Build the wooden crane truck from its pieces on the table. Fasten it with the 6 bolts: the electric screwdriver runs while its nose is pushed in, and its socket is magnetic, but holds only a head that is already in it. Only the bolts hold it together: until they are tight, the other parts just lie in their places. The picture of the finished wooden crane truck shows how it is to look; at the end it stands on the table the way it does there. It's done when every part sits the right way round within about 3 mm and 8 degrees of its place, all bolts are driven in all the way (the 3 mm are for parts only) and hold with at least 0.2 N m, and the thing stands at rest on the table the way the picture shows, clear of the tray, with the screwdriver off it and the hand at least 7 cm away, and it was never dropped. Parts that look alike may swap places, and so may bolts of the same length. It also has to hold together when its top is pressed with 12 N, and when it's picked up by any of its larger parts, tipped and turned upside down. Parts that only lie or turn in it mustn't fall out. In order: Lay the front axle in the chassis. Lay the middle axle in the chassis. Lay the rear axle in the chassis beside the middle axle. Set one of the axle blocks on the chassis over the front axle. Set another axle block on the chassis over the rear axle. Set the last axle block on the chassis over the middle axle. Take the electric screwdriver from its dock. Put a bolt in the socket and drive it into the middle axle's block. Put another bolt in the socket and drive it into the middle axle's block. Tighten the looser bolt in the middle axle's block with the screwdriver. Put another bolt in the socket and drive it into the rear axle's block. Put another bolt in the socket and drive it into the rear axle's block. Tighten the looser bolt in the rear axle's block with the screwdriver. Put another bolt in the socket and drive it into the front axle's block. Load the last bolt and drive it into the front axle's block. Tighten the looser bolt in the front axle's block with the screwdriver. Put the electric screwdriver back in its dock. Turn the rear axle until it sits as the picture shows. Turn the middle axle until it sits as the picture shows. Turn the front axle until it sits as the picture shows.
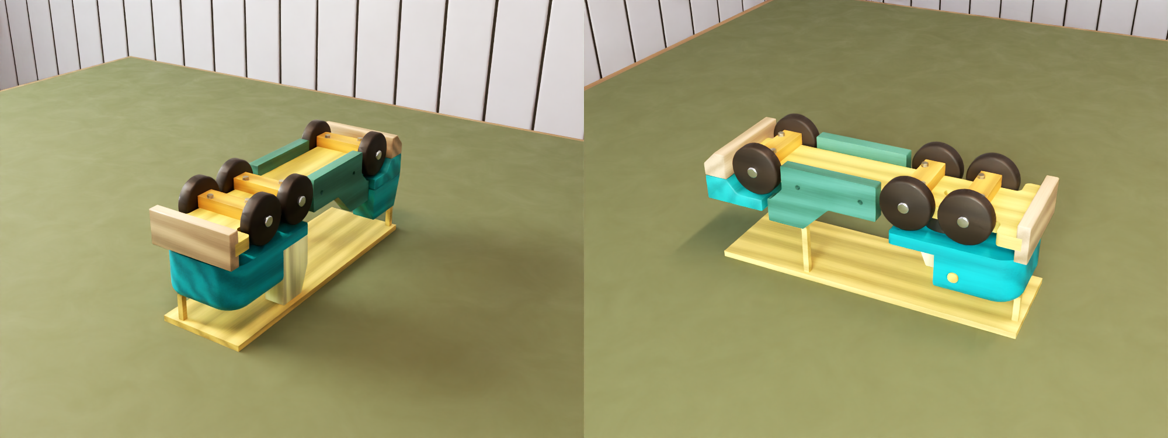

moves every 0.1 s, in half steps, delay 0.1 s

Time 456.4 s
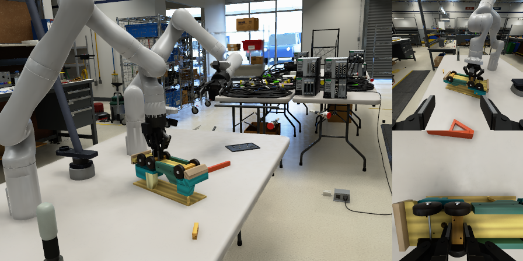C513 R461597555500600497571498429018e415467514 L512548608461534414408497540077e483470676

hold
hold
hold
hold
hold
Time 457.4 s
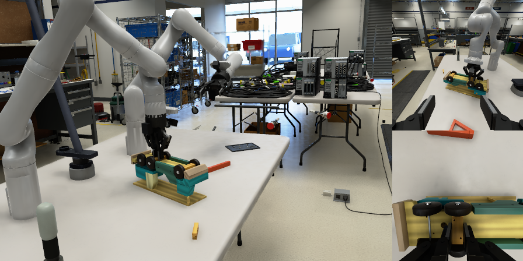C513 R461597555500600497571498429018e415467514 L512548608461534414408497540077e483470676

hold
hold
hold
hold
hold
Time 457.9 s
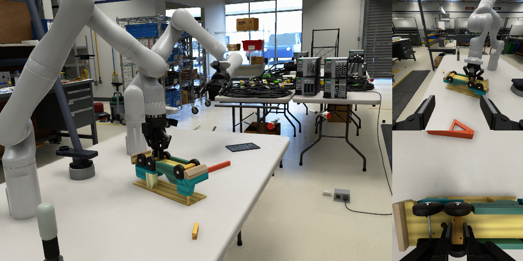C513 R461597555500600497571498429018e415467514 L512548608461534414408497540077e483470676

hold
hold
hold
hold
hold
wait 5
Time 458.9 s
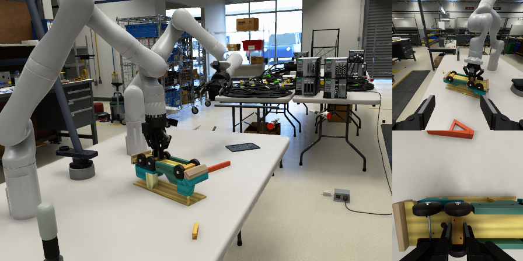C513 R461597555500600497571498429018e415467514 L512548608461534414408497540077e483470676

hold
hold
R500500500500500500515
R500500500500500500508
hold
hold
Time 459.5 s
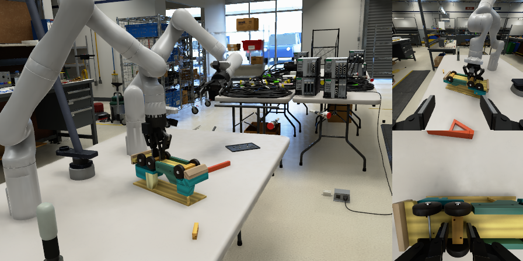C513 R461597555500600497571498429029e415467514 L512548608461534414408497540077e483470676

hold
hold
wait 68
R500490500 L497496491501500497500
R500474500 L490492476502502493500
R503454497500502500500 L480482454502508480460
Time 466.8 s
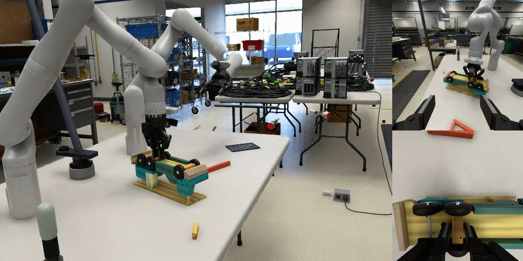C513 R461596555500600497571498429026e413466514 L511548607462535415409498540077e482468675

R504440488 L472478436503514465460
R513438468500508500540 L465468421505520452460
R522448440500518500540 L464468417505522447500
R532466413501526502540e486494458 L463466415507524447473
R536482401501528502540 L463466415507528447500
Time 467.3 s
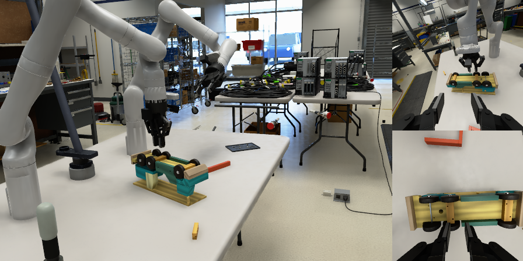C513 R465581546501600497564498423032e406462507 L503541588464552422422529555036e464458665

R538496399500530500533 L463466415507532447500
R536506401500530500500 L461472416508532449500
R538512401500530500500 L460476412509534451500
R538516401498528501500 L461484410510536454500
R536518401498528501500 L466502417507530466500
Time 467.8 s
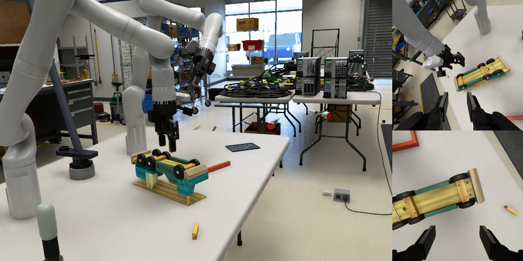C513 R475582520499600498541498409076e409464498 L492535565472572437462552576034e452454656

R535522404500530500500 L471522434504516480500
R535528404500530500500 L480536454503506491500
R536534406500530500500 L485536467
R536538408499530498500 L492526482
R534540408499528498500 L496512493
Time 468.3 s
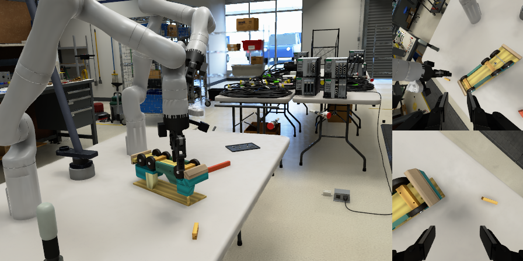C513 R485589494498600498514498401076e417470489 L486541551474578443479553582034e455455651

R532548413500528500500
R529558416500530500500
R522566429500524500500
R518570447499516498500
R512566473499510498500
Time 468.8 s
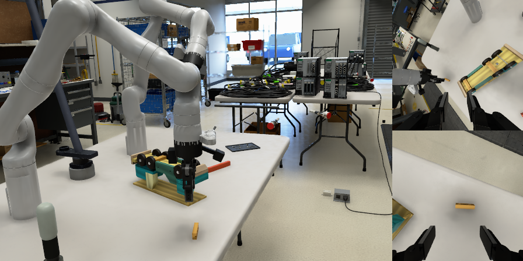C513 R493604472498600499490499401076e427482479 L486542551475578442479554582034e455455651

R505552490
R501530497
hold
hold
hold
